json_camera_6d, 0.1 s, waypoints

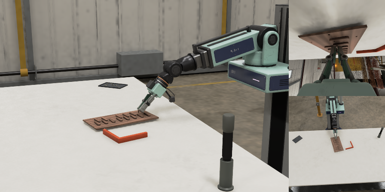R -12 56 1961, -61 79 -5, 36 22 -91, 6. Base. Camera 601, -1 -97 -26
{"arm": {"position": [-0.012, 0.056, 1.961], "rotation": [0.703, 0.576, 0.417, 0.360, 0.217, -0.907], "gripper": 0.006}, "base": [0.000, 0.000, 0.000]}

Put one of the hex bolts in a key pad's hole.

{"arm": {"position": [-0.012, 0.057, 1.961], "rotation": [0.709, 0.576, 0.408, 0.350, 0.215, -0.912], "gripper": 0.000}, "base": [0.000, 0.000, 0.000]}
